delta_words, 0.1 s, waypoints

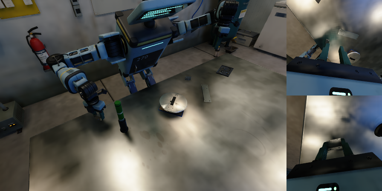R -298 632 519, 0 100 -2, 92 -1 -38, 43. L 448 396 875, -10 99 -7, -10 -8 -99, 31. Base. Camera 674, -4 68 73, 100 5 0

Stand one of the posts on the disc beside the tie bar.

R right 37 up 41 away 10 tipaway 2 cw 2 tipright 4 close 10 L left 58 up 14 near 47 tipnear 11 cw 16 tipleft 8 close 2 B500500500
